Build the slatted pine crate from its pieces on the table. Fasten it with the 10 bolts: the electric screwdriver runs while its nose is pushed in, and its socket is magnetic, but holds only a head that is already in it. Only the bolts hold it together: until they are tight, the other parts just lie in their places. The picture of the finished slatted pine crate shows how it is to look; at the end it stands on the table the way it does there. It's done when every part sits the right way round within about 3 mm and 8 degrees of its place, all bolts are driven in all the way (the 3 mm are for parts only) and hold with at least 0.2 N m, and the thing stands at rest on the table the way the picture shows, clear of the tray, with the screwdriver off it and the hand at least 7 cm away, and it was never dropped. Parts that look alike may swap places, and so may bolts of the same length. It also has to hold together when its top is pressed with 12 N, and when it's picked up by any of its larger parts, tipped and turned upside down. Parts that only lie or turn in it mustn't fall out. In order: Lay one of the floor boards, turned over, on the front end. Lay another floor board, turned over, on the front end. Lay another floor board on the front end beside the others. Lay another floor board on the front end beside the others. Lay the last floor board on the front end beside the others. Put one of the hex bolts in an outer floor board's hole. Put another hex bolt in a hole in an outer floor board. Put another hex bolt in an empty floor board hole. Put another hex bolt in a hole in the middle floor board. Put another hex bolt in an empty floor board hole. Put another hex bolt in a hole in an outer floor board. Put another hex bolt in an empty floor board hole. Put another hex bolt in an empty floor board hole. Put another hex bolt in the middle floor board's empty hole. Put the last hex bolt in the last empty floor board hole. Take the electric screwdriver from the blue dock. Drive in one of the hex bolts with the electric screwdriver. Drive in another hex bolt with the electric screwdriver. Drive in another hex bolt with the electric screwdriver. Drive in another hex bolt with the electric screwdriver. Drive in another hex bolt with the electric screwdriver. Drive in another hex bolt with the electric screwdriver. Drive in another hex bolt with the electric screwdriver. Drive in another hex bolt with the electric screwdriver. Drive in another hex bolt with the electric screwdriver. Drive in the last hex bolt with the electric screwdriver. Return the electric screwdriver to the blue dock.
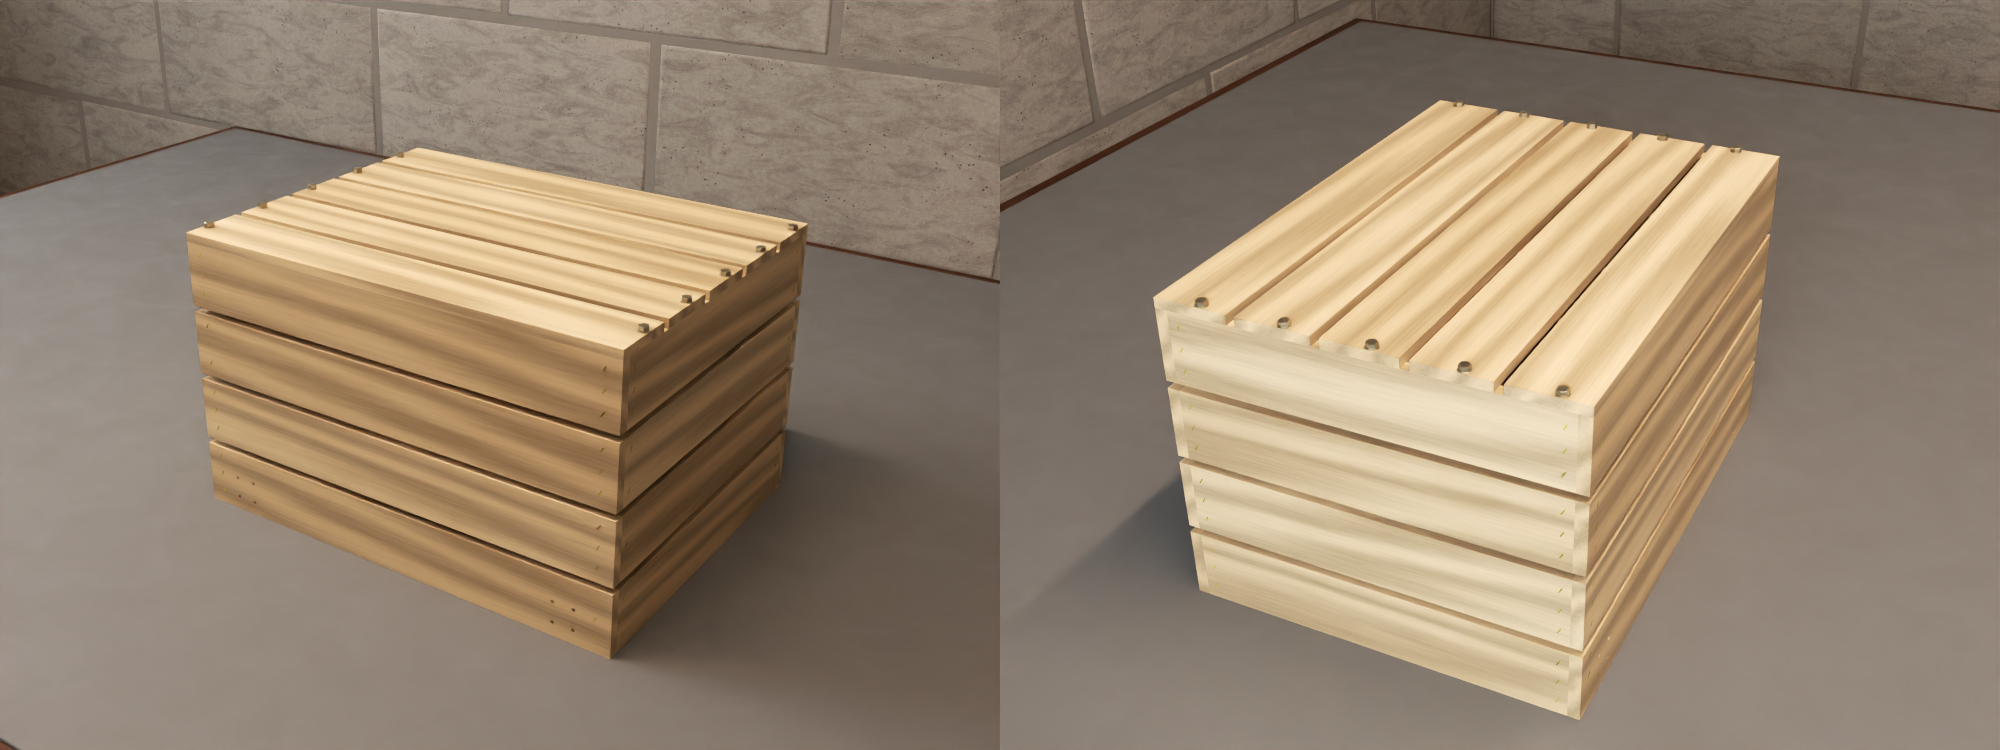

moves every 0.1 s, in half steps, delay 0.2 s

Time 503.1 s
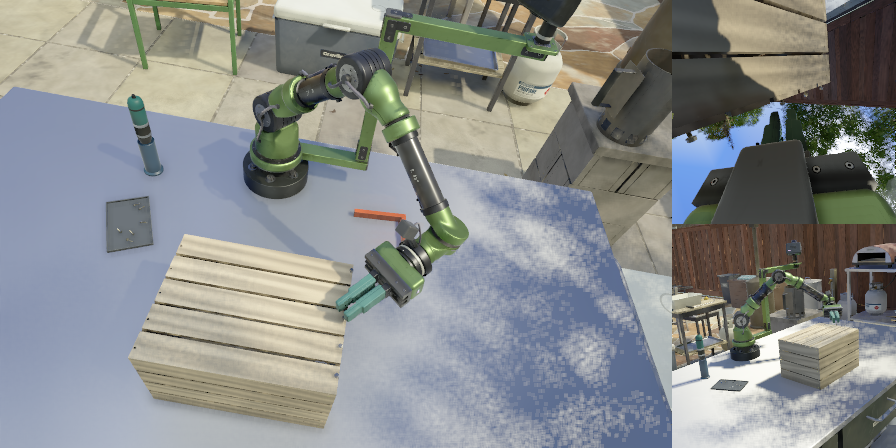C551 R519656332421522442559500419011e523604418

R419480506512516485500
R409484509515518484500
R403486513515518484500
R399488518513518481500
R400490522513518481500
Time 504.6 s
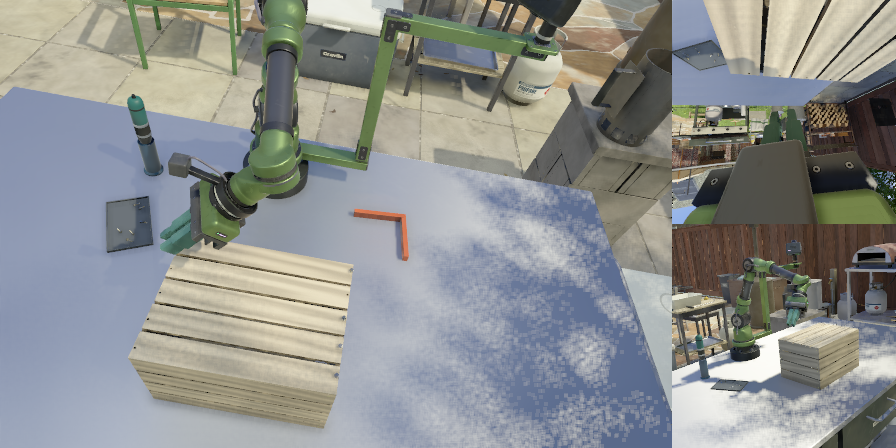C551 R448646353431571492519507402011e488584432

R438546552501516479500
R444558554500516478500
R447568555500516478500
R451572556500516478500
R452574559498516478500
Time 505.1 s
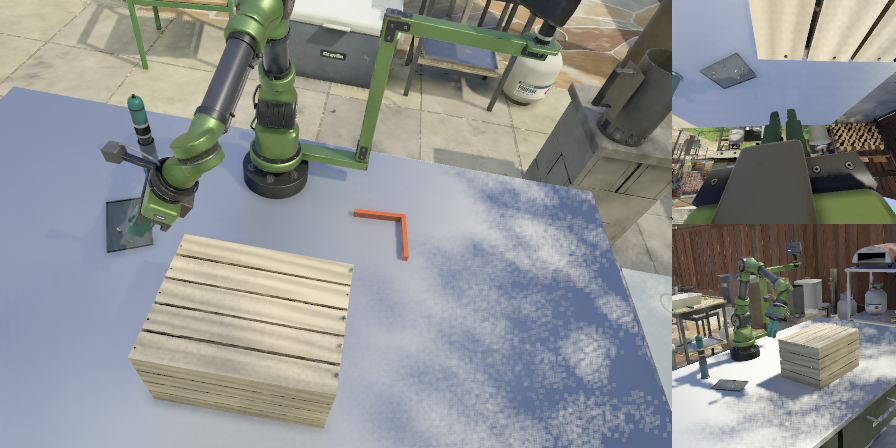C551 R430658368446584502505506400011e482583436

R456574560496516477500
R460574562495516479500
R462572563494516481500
R465572559492514480500
R472570552494512483500
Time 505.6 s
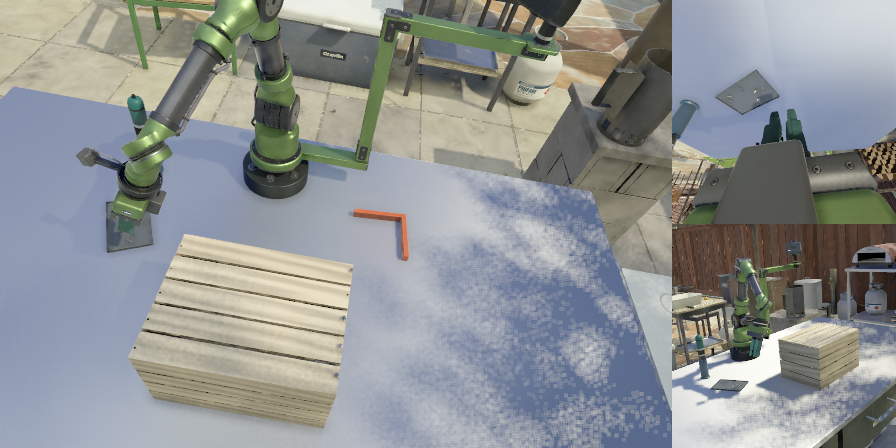C551 R418678384465594506491504400011e476583435

R479566544494510487500
R486556533495508490500
R490544522496506492500
R496530511
R499518504
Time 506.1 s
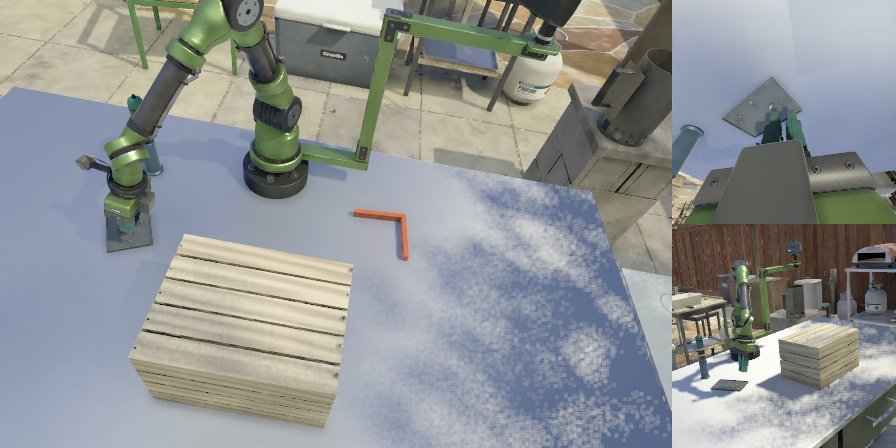C551 R412695396479598504482500402011e468586432

hold
hold
hold
hold
hold
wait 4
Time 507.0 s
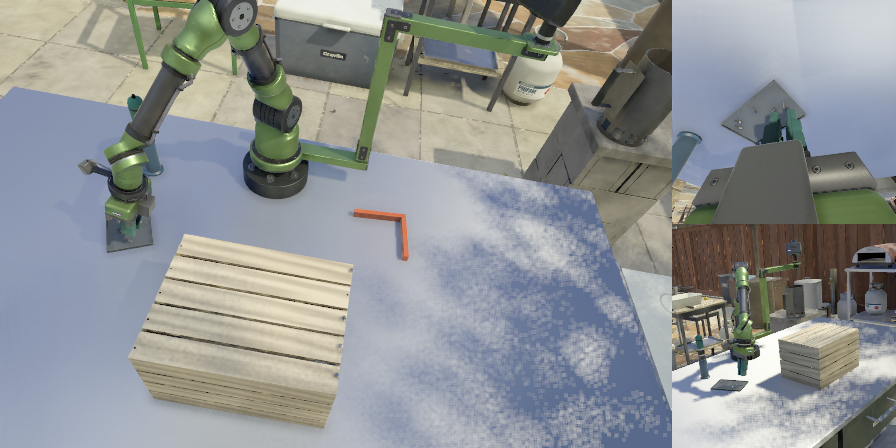C551 R412698397479598504481500402011e466587430

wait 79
R497504501
R489512502
R477522504
R468532505
R470534506500502500500
R480530503
R489522502
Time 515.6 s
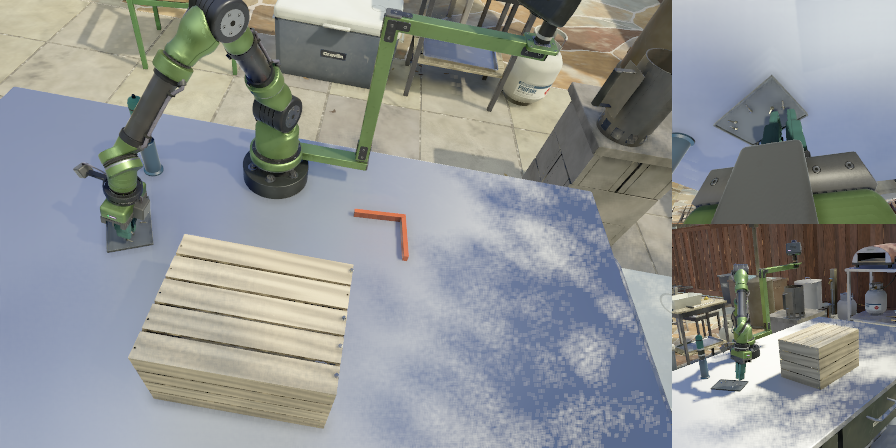C551 R407703398480598504481500402011e461590428

R495516502
R497512501
R500510500
R500506500
hold
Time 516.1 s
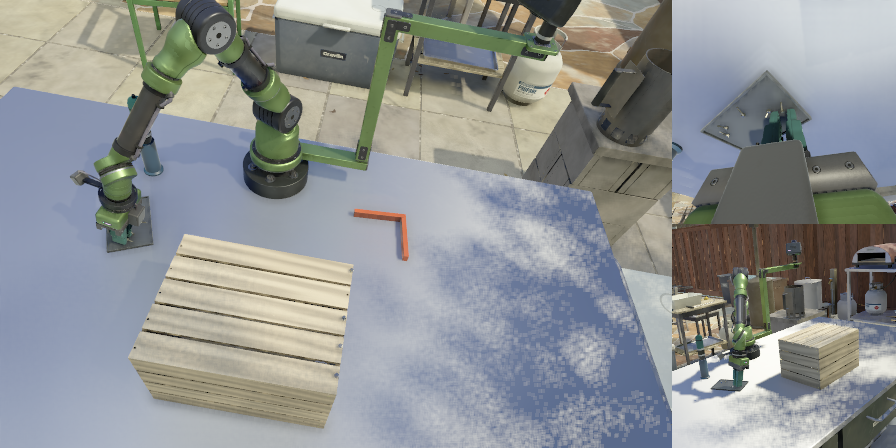C551 R404709398480598504480500402011e457593424

hold
hold
hold
hold
hold
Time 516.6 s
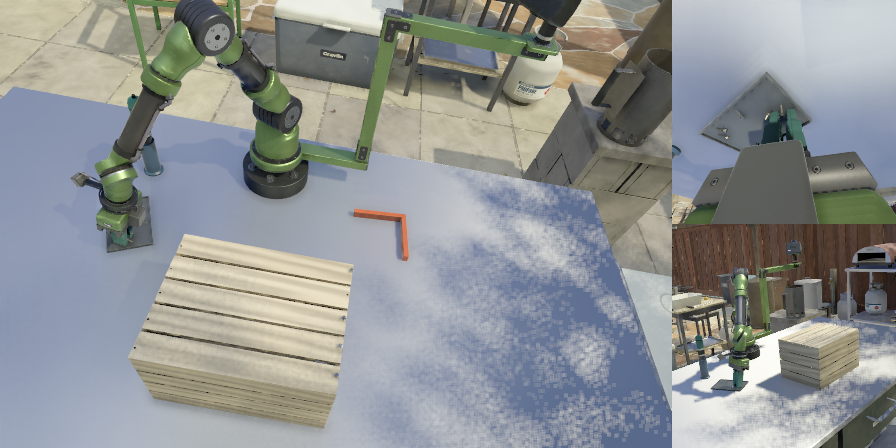C551 R404709398480598504480500402011e457593424

hold
hold
hold
hold
hold
hold
hold
hold
R500500500500500500489
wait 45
R500496500
R500490500
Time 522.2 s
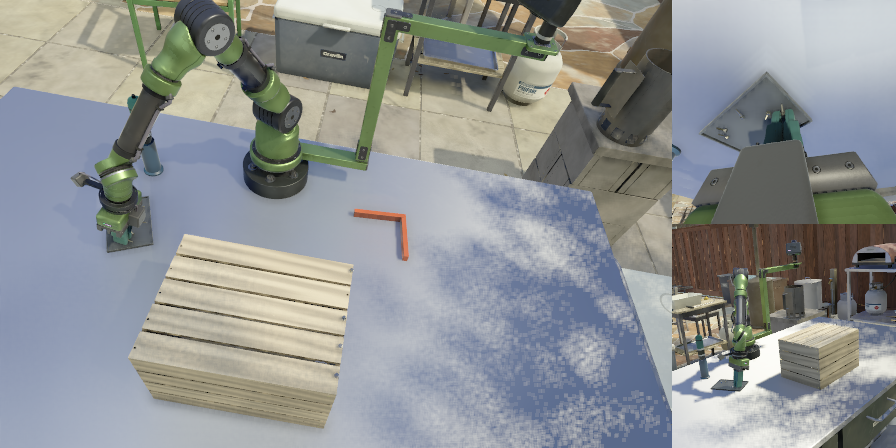C551 R404709398480598504480500402006e457593424

R501478496501498503500
R504466491
R510452480504496506500
R517442472505494508500
R523432462508490514500
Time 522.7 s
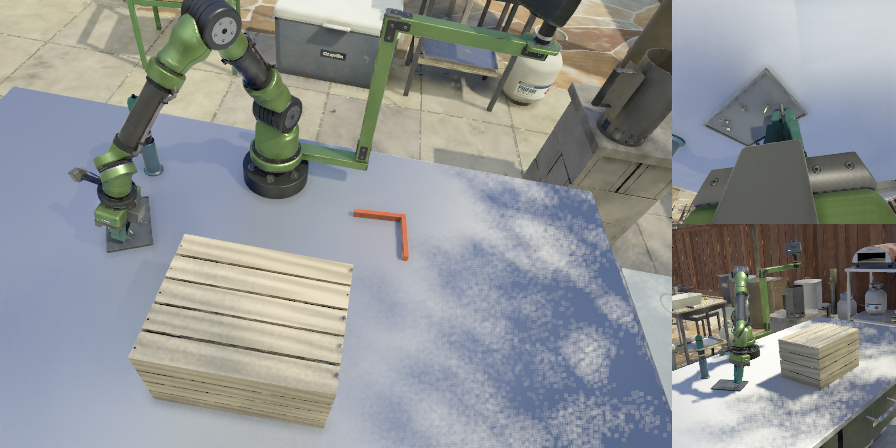C551 R405703397478597504481500402006e460591426

R529426451509488516500
R534424444510488519500
R537426441509488521500
R541426443509486522500
R543426443507486522500
